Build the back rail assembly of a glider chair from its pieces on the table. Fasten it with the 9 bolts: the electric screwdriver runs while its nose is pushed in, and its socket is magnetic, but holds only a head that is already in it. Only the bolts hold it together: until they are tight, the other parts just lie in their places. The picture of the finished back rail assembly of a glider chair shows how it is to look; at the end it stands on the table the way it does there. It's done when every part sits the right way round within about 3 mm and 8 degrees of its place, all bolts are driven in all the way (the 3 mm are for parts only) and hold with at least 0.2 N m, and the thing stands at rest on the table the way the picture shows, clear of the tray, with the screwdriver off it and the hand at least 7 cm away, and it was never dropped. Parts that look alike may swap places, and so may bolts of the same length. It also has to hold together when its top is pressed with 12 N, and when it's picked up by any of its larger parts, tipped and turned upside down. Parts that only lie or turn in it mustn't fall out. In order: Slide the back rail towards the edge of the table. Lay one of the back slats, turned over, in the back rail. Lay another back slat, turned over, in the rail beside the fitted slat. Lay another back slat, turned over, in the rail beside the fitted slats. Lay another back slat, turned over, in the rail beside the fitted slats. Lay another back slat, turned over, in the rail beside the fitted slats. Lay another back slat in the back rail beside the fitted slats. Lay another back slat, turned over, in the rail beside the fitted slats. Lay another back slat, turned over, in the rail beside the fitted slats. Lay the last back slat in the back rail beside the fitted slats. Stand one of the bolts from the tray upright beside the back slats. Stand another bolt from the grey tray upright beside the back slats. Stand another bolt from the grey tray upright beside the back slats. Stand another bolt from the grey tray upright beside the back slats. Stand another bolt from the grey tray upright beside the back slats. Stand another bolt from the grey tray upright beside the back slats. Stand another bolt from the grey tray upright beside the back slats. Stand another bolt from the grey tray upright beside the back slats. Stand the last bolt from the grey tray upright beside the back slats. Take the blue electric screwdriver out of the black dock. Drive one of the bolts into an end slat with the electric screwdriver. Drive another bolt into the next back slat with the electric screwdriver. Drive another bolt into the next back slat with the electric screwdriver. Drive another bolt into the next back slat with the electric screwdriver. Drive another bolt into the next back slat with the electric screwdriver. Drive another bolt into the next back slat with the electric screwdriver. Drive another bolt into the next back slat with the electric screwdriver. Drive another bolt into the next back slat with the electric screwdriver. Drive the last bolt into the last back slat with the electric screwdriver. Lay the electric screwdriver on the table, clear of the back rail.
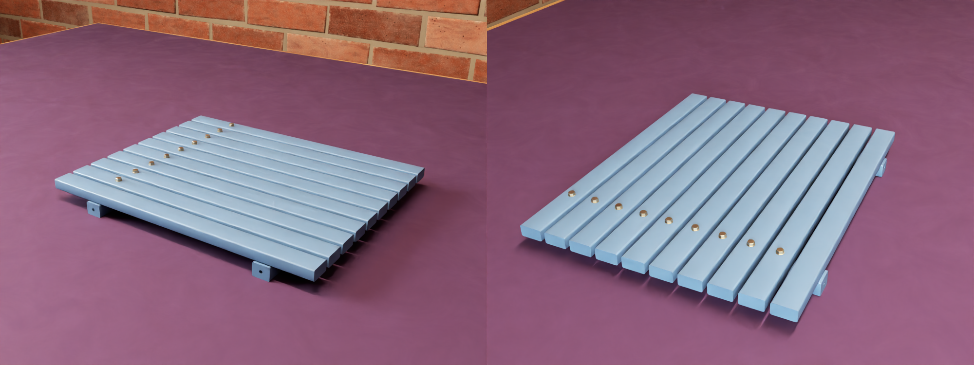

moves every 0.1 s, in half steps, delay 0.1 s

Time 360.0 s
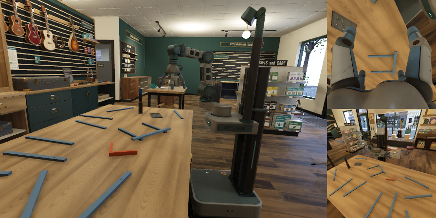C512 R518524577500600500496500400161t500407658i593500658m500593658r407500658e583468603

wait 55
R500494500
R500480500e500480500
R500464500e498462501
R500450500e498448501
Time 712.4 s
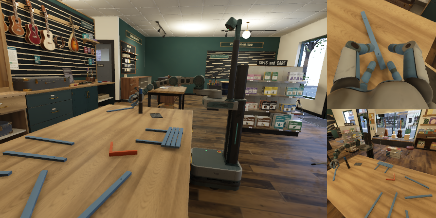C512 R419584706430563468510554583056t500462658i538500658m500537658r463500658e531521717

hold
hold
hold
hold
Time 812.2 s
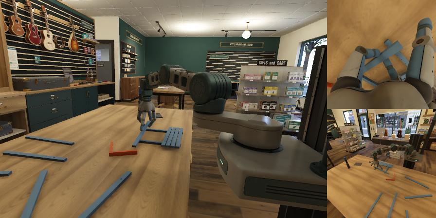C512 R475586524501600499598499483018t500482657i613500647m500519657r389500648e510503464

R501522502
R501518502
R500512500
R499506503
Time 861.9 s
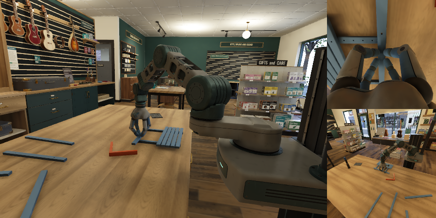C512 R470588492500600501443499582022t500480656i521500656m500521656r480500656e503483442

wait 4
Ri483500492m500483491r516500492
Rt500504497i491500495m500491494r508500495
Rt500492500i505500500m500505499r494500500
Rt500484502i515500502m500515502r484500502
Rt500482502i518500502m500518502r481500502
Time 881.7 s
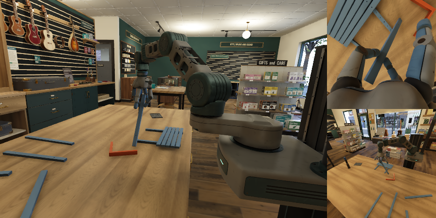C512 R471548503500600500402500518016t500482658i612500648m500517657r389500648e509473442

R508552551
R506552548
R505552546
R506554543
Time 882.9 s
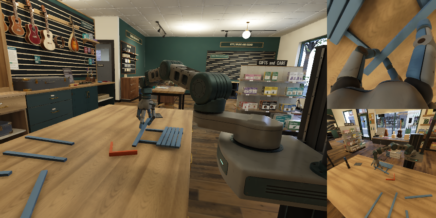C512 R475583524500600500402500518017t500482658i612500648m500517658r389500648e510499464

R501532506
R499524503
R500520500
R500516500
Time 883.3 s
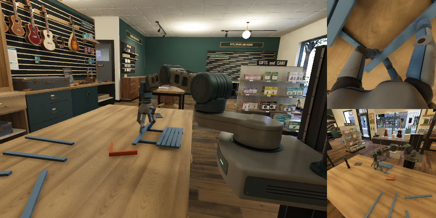C512 R475589524500600500402500518017t500482658i612500648m500517658r389500648e510503465

R501510502
hold
hold
hold
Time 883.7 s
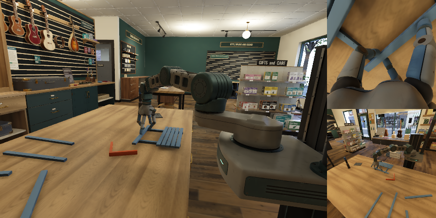C512 R475590525500600500402500518017t500482658i612500647m500518658r389500648e510504466

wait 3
Rt500502499m500496499
Rt500501500i499500500m500499500
R500502500t500498500i501500500m500501500
Rt500496500i500500501m500504500
Rt500493499i501500499m500507499r498500499
Rt500487499i506500495m500514499r493500495
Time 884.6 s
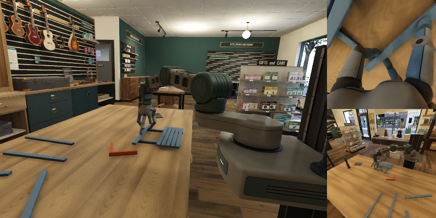C512 R476590525500600500402500518025t500478658i614500647m500521658r388500648e510503466

Rt500490500i508500493r491500493
R498500501i509500493m500507500r491500493
Rr494500495
Rr496500497
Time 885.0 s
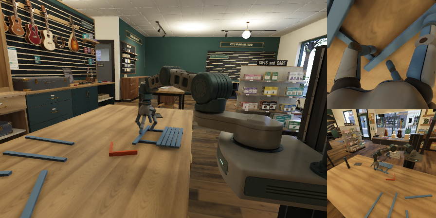C512 R475591525500600500402500518045t500468658i623500639m500532657r378500640e510504466

Rr498500498
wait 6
R500498500
R500494500
R499486498
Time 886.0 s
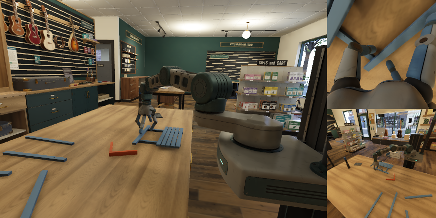C512 R475590525500600500402500518045t500468658i624500638m500532657r376500638e510503465

R499476492500504500500e497486488
R497470479500512500500
R493468459500524500500
R489468441500534500500
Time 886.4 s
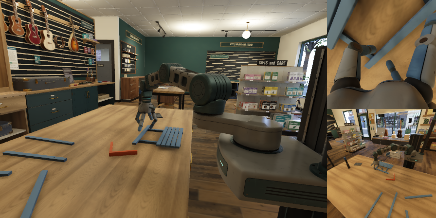C512 R475584520499600501404499528045t500468658i624500638m500532657r376500638e509497461

R486472423499546498500
R483476411499552498500
R482476405500556500500
R484476409498554501500
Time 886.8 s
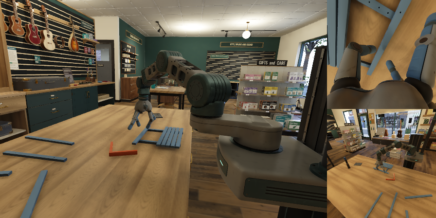C512 R471579502500600501421499561045t500468658i624500638m500532657r376500638e506485446

R486480419497548499500
R489486437497538499500e492478449
R494492457499524498500
R498496475499514498500
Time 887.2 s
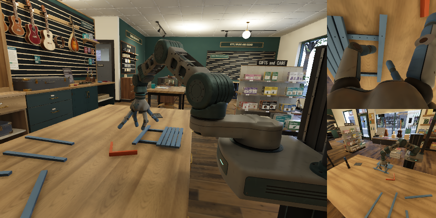C512 R469575487500600501442499581046t500468658i624500638m500532657r376500638e504479434

hold
hold
hold
hold
hold
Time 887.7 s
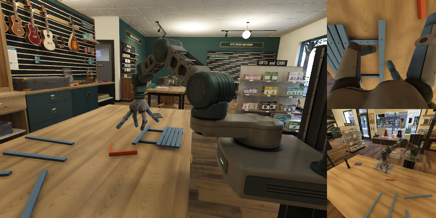C512 R469575487500600500443500582046t500468658i624500638m500532657r376500638e504478433

hold
Rt500492503i497500503m500508503r503500503
Rt500475505i488500509m500527505r512500509
Rt500458503i477500515m500541503r523500515
Rt500451497i474500515m500551497r526500515
Ri481500510m500538495r519500510
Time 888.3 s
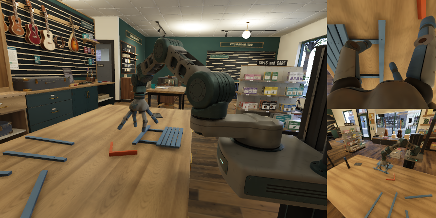C512 R469575487500600500443500582110t500434663i608500650m500563662r392500650e504478433

Rt500481495
Rt500493498
Ri498500501r502500501
hold
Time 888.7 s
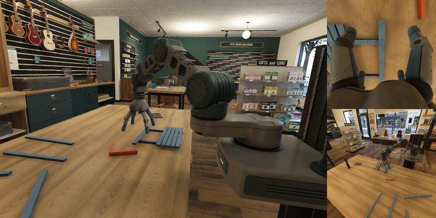C512 R469575487500600500443500582161t500406657i593500657m500593658r407500657e504478433

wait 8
Rt500504500i496500500m500497500r504500500
Rt500512500i487500500m500488500r513500500
R501502502t500512500
R501506506t500511500i489500500m500489500r512500500
R501508508t500511500i489500500m500489500r511500500
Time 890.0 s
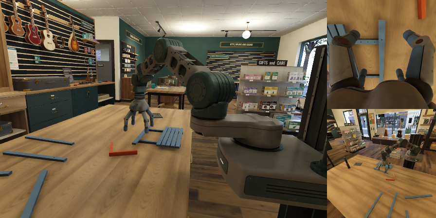C512 R469576488500600500443500582142t500420658i580500658m500581658r420500658e504479434

R501510508t500511500i488500500m500489500r512500500
R501508508t500511500i489500500m500489500r512500500
R500508509t500511500i489500500m500490500r511500500
R502510510t500511500i488500500m500489500r512500500
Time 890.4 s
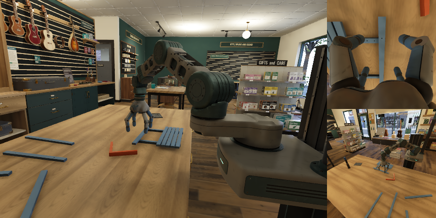C512 R469578490500600500443500582115t500434658i567500658m500568658r434500658e504480436

R502510510t500511500i488500500m500489500r512500500
R502510510t500511500i488500500m500489500r512500500
R502510510500502500500t500512500i488500500m500489500r512500500
R502510510t500512500i488500500m500488500r512500500
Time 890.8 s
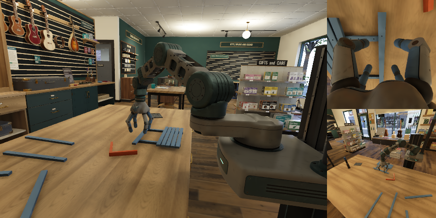C512 R470580492501600500444500583088t500448658i553500658m500555658r448500658e504482438

R501510508t500512500i488500500m500488500r512500500
R501510508t500506500i488500500m500487500r511500500
R501510508t500506500i494500500m500494500r506500500
R503512507i495500500m500493500r504500500
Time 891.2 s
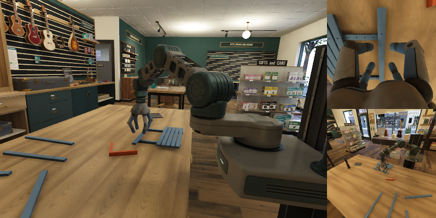C512 R470582494501600500444500583063t500459658i540500658m500541658r460500658e504484440

R502516505t500505499i495500499m500495499r505500499
R500520504t500501500i498500500m500497500r502500500
R499522503
R500522500i501500500r499500500
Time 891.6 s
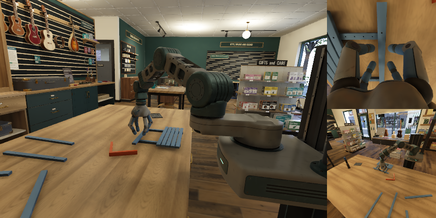C512 R470586495501600500444500583056t500463658i537500658m500538658r463500658e503487441

R502516499
R500510500
hold
hold
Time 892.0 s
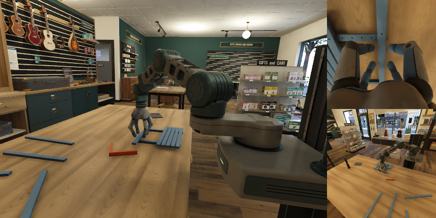C512 R470589495501600500444500583056t500462658i537500657m500538658r463500657e503488442

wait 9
Rt500506500i495500500m500494500r505500500
hold
Rt500506499i495500500m500493499r505500500
Rt500506499i495500500m500494499r505500500
Rt500505500i495500500m500494500r505500500
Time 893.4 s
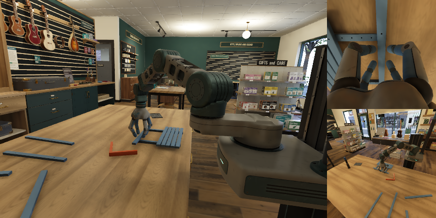C512 R470589495501600500444500583042t500470657i532500657m500530657r468500657e503488442

Rt500504500i495500500m500495500r505500500
Rt500504500i495500500m500495500r505500500
Rt500505500i495500500m500495500r505500500
Ri495500500m500498500r505500500
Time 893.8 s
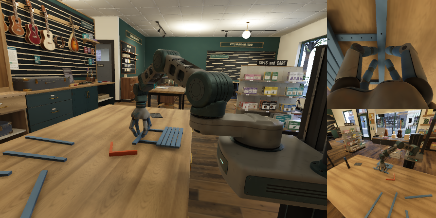C512 R470589495501600500444500583032t500475657i526500657m500526658r473500657e503488442

Rt500499500i495500500m500500499r505500500
Rt500503498i495500498m500493497r505500498
Rt500506497i493500496m500489496r507500496
Rm500491497
R502502499
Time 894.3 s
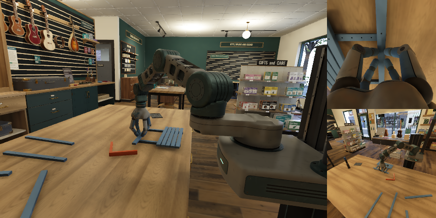C512 R470588495500600501444500583022t500479656i520500655m500520656r479500656e503488442

Ri496500498m500494497r505500498
Rt500503499i495500498m500493497r506500498
Rt500504498i493500497m500492496r507500497
Rt500505498i492500497m500491496r508500497
Rt500506498i491500496m500489495r509500496
Rt500507497i490500495r511500495
Ri489500495m500487494r512500495
Rt500508496i487500494m500486493r513500494
Rt500509496i486500493m500485492r514500493
Rt500510496i485500493m500484492r515500493
Rt500510495i484500492m500483491r516500492
Rt500511495m500482491r517500492
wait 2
Rr517500491
hold
R500502500
R500500500
R500494500
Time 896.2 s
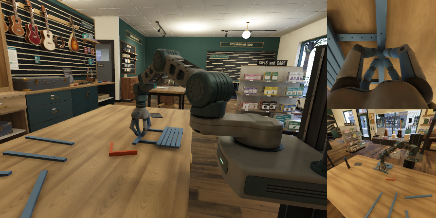C512 R470588495501600500444500583022t500479656i520500656m500520656r479500656e503488442

R500486500
R503478501
R513474499498500496500
R527476497499500492500
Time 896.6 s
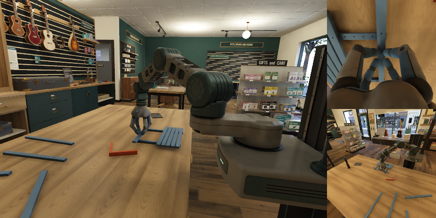C512 R471585494502600500444501583022t500479656i520500656m500520656r479500656e504485441

R545482493496500486500
R558490492495500483500
R558498494496500480500
R550502493496500482500
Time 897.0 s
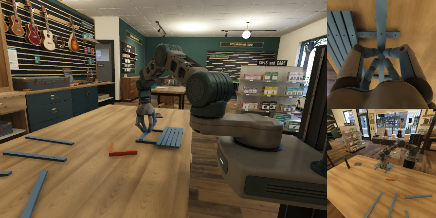C512 R483582493513599497444510583022t500479656i520500656m500520656r479500656e505482441

R532504494497500488500
R518504496
R508502499498500496500
hold
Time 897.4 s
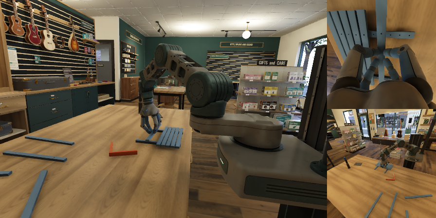C512 R488583492518598495445514582022t500479656i520500656m500520656r479500656e505482441

hold
R500500500502500499500
hold
hold
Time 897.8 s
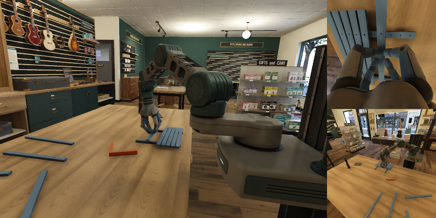C512 R488583492519598496445514582022t500479656i520500656m500520656r479500656e504483441

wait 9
R503500501
R505502502
R513504505
R521504504
